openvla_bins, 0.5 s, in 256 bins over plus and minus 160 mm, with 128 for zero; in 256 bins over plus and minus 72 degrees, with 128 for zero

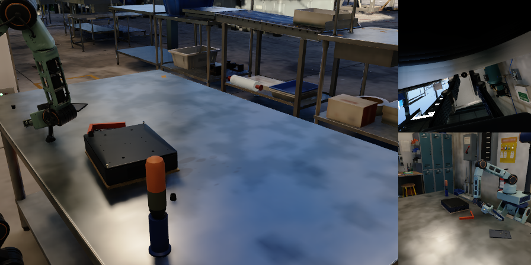R -641 -42 1453, -68 8 72, -68 28 -67, 30. Base. Camera 532, -1 -92 -38

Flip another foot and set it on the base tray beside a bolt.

128 128 128 128 128 128 17 128 128 128
